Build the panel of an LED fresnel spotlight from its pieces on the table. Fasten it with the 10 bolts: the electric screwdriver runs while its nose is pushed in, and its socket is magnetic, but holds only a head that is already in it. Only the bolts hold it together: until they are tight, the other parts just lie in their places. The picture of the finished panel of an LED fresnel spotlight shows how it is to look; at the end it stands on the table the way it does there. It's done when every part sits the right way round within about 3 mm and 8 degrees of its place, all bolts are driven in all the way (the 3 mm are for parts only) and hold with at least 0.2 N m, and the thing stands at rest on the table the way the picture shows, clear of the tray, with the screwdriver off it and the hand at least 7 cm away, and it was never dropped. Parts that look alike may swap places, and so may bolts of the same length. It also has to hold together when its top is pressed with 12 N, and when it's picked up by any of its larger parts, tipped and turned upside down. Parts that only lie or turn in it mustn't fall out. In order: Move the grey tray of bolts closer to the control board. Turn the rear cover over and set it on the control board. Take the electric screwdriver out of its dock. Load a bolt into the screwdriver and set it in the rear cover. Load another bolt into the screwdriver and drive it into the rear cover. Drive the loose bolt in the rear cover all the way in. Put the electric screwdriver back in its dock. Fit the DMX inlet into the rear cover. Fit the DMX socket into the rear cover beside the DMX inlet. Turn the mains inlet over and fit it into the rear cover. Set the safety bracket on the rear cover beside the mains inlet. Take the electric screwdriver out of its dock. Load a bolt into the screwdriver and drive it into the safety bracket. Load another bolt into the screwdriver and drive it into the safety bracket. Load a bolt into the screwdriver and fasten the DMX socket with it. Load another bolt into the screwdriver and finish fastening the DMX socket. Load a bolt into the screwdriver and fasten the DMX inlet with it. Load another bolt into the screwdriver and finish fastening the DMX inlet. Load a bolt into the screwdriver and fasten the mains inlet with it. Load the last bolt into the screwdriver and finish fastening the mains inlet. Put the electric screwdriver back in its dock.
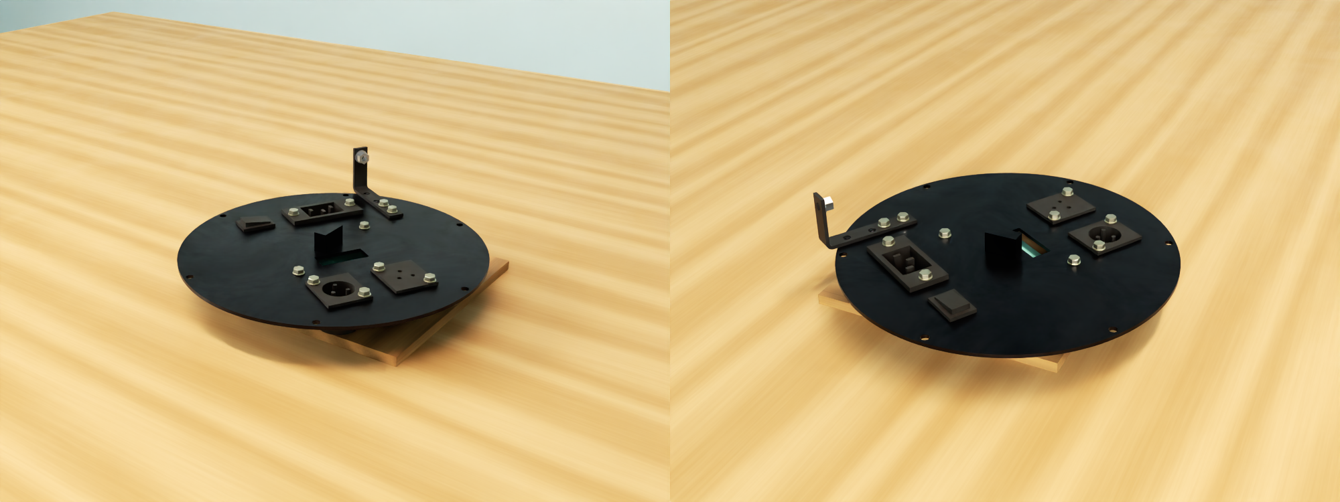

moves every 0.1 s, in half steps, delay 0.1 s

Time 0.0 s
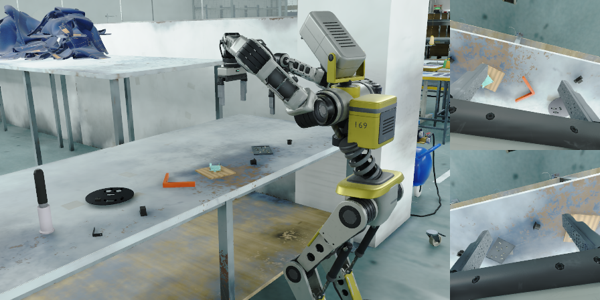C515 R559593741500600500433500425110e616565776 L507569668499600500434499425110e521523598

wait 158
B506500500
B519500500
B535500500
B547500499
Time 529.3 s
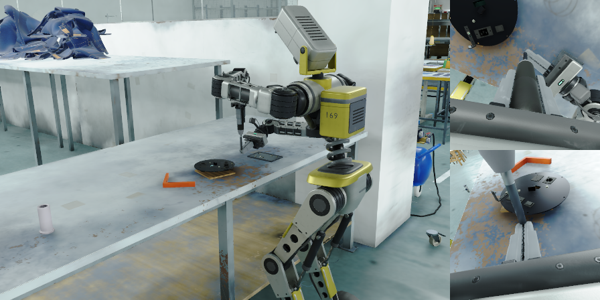C515 R516644762435540435429500570002e620622773 L517610762501600501534499594030e497557692

hold
hold
hold
hold
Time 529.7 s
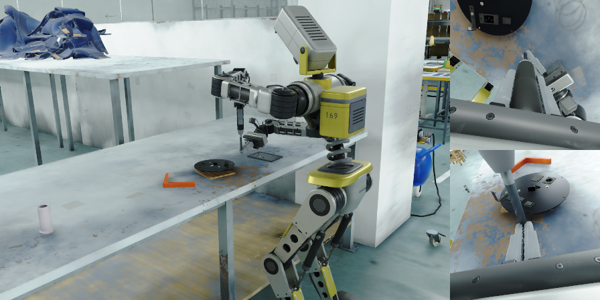C515 R516644762435540435429500570001e620622773 L517610762501600501514499599030e497557692

hold
hold
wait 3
R500500500500500500514
R500500500500500500512
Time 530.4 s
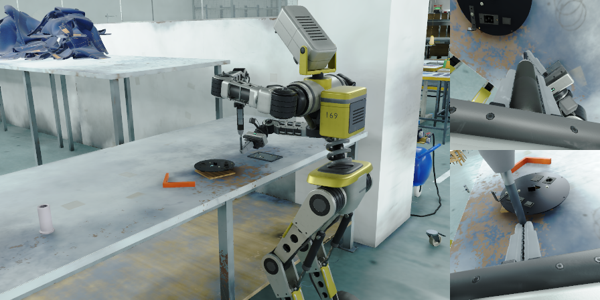C515 R516644762435540435429500571002e620622773 L517610762501600501514499599030e497557692

hold
hold
L500496500
L500492498
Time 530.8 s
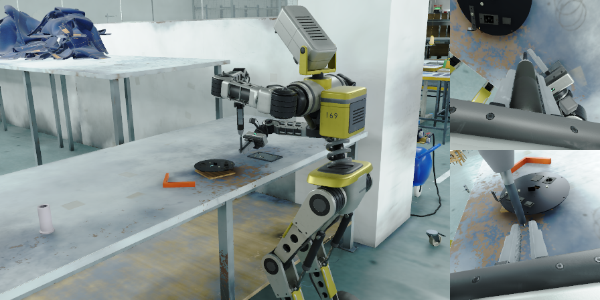C515 R516644762435540435429500571014e620622773 L517610762501600501514499599030e497557692

L495490491
R498498498 L485490476
R493496493500498500486 L473492458
R484492484502496498500 L463496441
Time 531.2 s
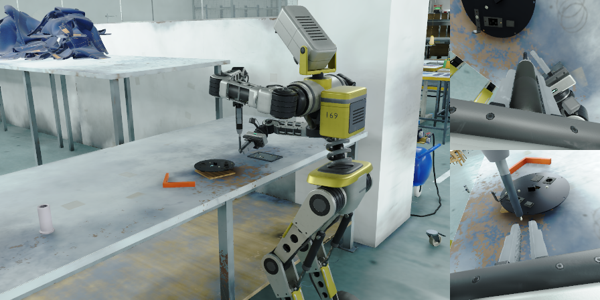C515 R516644762436539434429500570000e619622773 L514608757501600501514499599030e493556687

R475488473504494496500 L454502428
R465482458507492495500 L445510419
R454482444509488493500 L441516417
R443488435511486493500 L447518421
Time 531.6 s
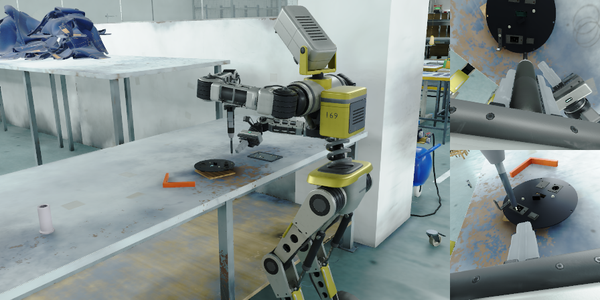C515 R508641753442545432424500565000e610620774 L502610740501600502514498599030e482557670

R436496432511486493500 L456518430
R436508432509484493500 L468518448498500500500
R437518434509484493500 L478516463
R444524443509486493500 L488514480
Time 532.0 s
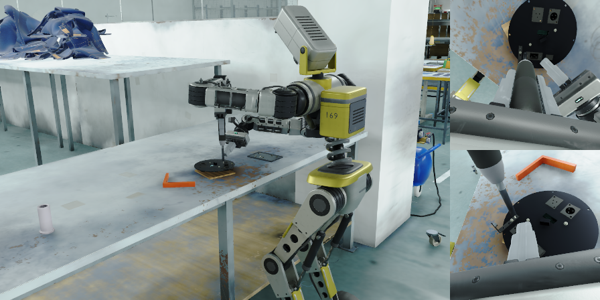C515 R496641740451552430418500557000e597618771 L495614729501600501514499599030e477559659

R455526452509490495500 L495508491
R468528466506492497500 L500502498
R479526477
R489522489502498498500
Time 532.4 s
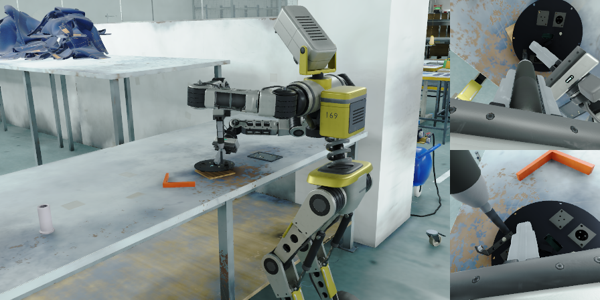C515 R487647731459557429414500550000e582615765 L494616727501600501514499599030e476560657

R498516498 L500498502
R500508500
R502506500
hold
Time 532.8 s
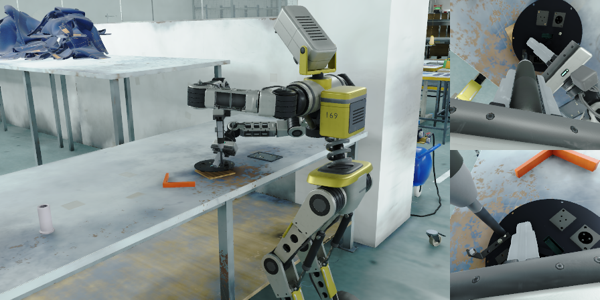C515 R486650730459558429413500550000e580615763 L494616727501600501514499599030e477560657

hold
hold
hold
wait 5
R500504500
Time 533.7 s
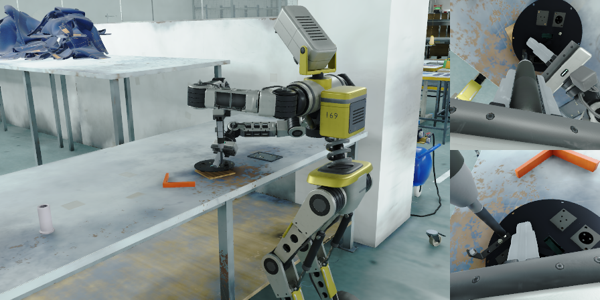C515 R486650729459558429413500550000e580615763 L494616727501600501514499599030e477560657

hold
hold
hold
hold
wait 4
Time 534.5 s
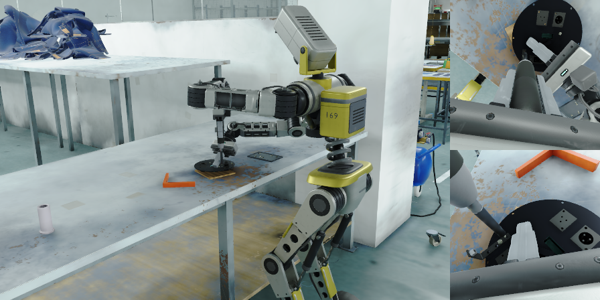C515 R486650729459558429413500550000e580615763 L494616727501600501514499599030e477560657

hold
hold
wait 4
L500500498
L500504496
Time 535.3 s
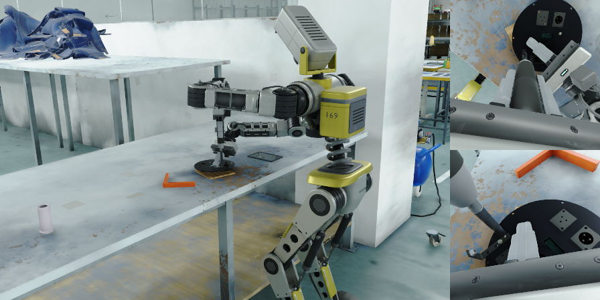C515 R486650729459557429413500550000e580615763 L494616727501600501514499599030e477560657

L500508496
L500510498
L500508500
L498502502
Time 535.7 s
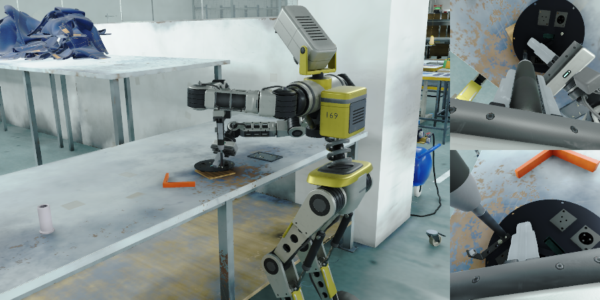C515 R486650729459558429413500550000e580615763 L494618727501600501514499599030e476561656

hold
L500498496
L503498494
L504498500
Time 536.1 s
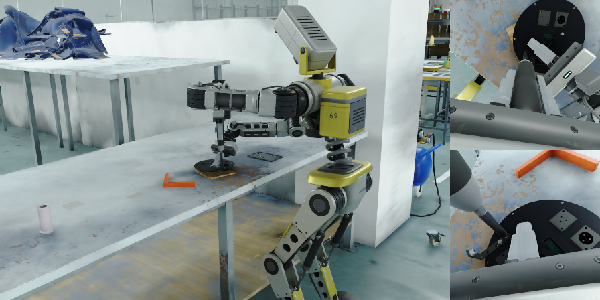C515 R486650729459557429413500550000e580615763 L494618726501600501514499599030e476561656

L504498504
L498500504
L492500499
L496500496
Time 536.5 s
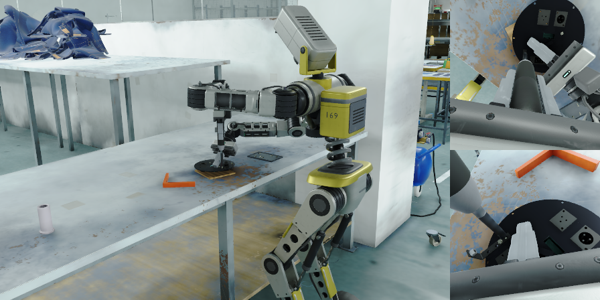C515 R486650729459558429413500550000e580615763 L494618727501600501514499599030e476561656

L502500496
L504498502
L501498506
L498500504
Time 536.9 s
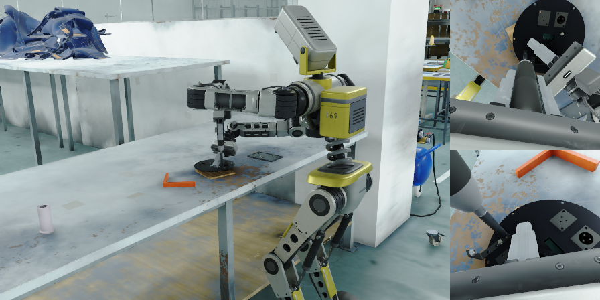C515 R486650729459558429413500550000e580615763 L494618727501600500514500599030e476561657

L496500498
L500500496
L504498498
L502498502
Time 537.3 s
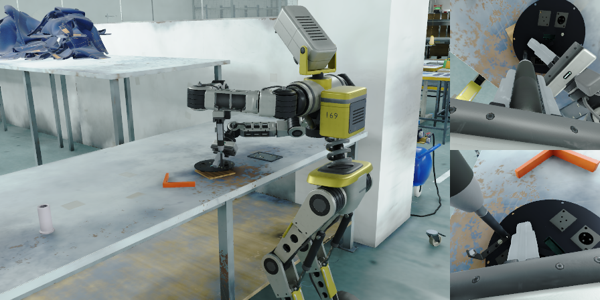C515 R486650729459558429413500550000e580615763 L494618726501600501514499599030e476562656

L500498504
L496498500
L496500496
L498500498
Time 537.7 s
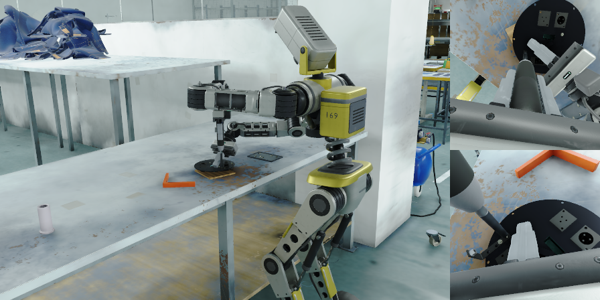C515 R486650729459557429413500550000e580615763 L494618727501600501514499599030e476562656

L502500500
hold
hold
hold
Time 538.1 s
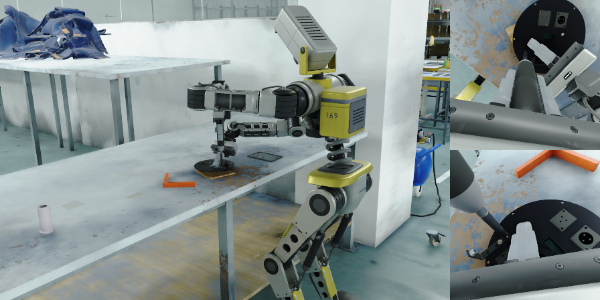C515 R486650729459558429413500550000e580615763 L494618726501600501514499599030e476562656

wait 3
L500500500
L500502500
L500504500
L500504500
L500506500e500496500
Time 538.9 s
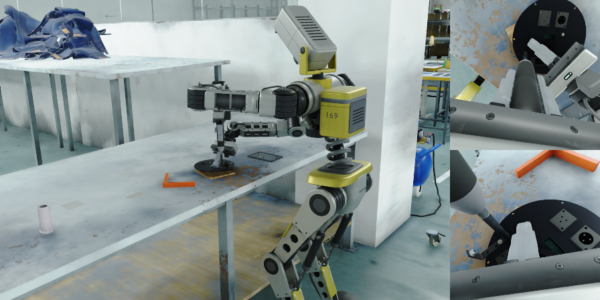C515 R486650729459558429413500550000e580615763 L494619726501600501514499599030e476562656

Re500506496 L500506500
L500510500
L500512500
L500512500
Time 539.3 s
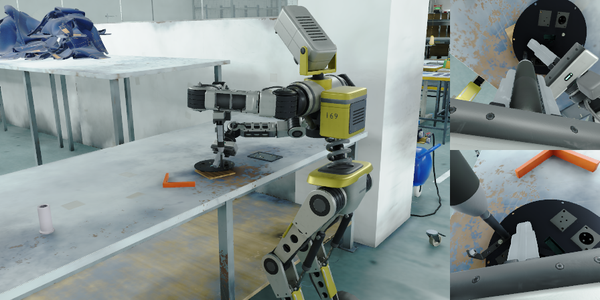C515 R486650729459558429413500550000e580616763 L494620727501600501514499599030e476562656

hold
L500510498
hold
hold
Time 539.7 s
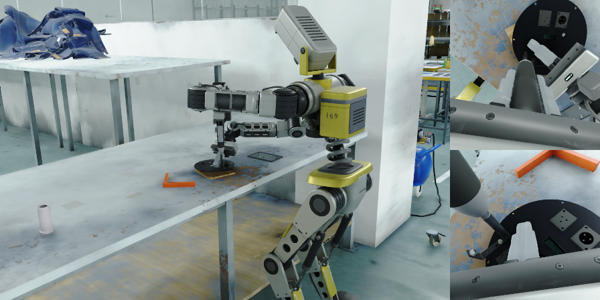C515 R486650729459558429413500550000e580616763 L494620726501600501514499599030e476562656

hold
hold
L500510500
hold
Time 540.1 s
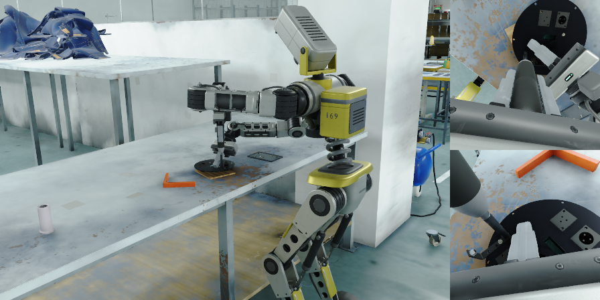C515 R486650729459558429413500550000e580616763 L494620726501600501514499599030e476562656

hold
hold
hold
hold
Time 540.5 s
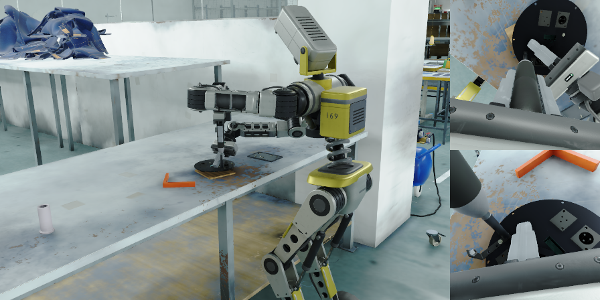C515 R486650729459558429413500550000e580616763 L494620727501600501514499599030e476562656

hold
L498510500
hold
hold
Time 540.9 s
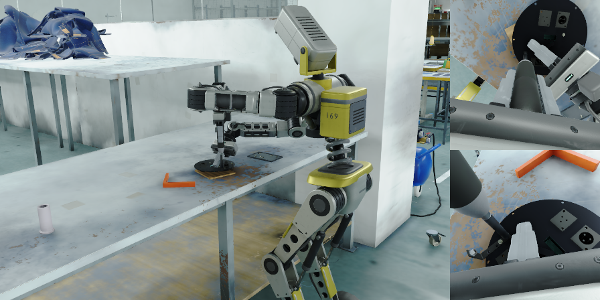C515 R486650729459558429413500550000e580616763 L494620727501600501514499599030e476562656

hold
L500510500
hold
hold
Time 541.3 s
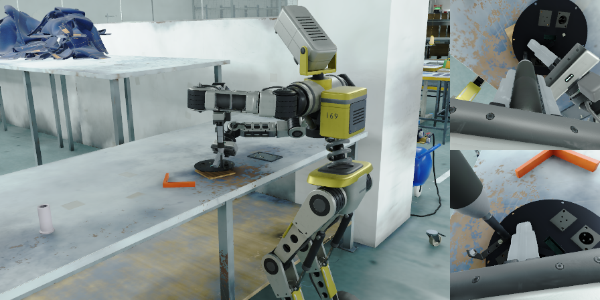C515 R486650729459558429413500550000e580616763 L494621727501600501514499599030e476562656

hold
hold
hold
hold
